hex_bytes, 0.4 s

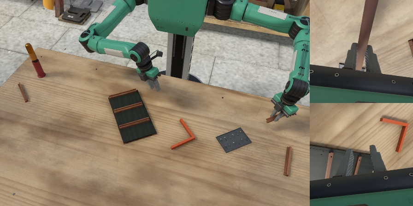R 4 944 879, 33 93 -15, 68 -35 -64, 33. L 592 1032 765, -10 99 -1, 44 4 -90, 16. Base. Camera 1122, 0 77 64, 100 0 0

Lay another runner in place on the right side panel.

A88B7B8694938543BCB2D4575B96D28D16885B2FEE800800800
